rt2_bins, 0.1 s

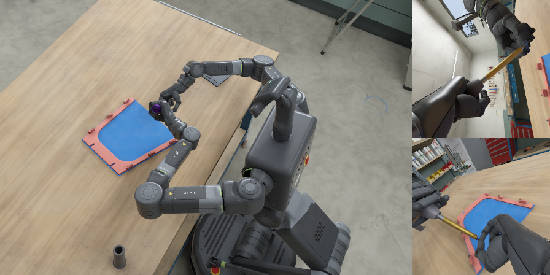R 517 -78 105, -42 76 -49, 91 36 -22, 0, tips 19 40 105, 19 53 107, 7 45 62, -10 43 56, -22 42 51. L 568 32 215, 93 27 -26, -36 81 -46, 0, tips 36 -63 103, 20 -36 71, 5 -35 71, -9 -30 66, -21 -29 65. Base. Camera 1 1030 1631, 17 -57 -80, -89 -44 12

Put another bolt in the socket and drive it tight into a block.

0 128 128 128 128 128 128 255 128 128 128 128 128 128 128 128 128 128 128 128 128 128 128 128 128 128 128 128 128 255 128 128 128 128 128 128 128 128 128 128 128 128 128 128 128 128 128 128
